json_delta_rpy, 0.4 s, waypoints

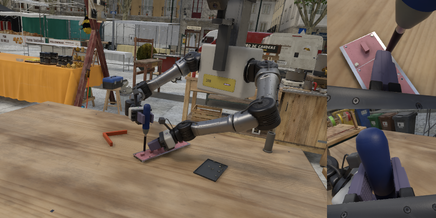R 600 -16 174, 27 96 1, 96 -27 -1, 31. L 581 6 45, 66 -57 -49, -65 -76 0, 0. Base. Camera 1240 689 501, -69 -66 -28, -71 70 9

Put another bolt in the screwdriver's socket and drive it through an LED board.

{"right": {"position": {"x": -1.0, "y": -1.9, "z": -2.0}, "rotation": {"roll": 0.0, "pitch": -0.1, "yaw": 0.0}, "grip": 0.00}, "left": {"position": {"x": -1.3, "y": 0.4, "z": -3.8}, "rotation": {"roll": 0.2, "pitch": 0.3, "yaw": 0.1}}}
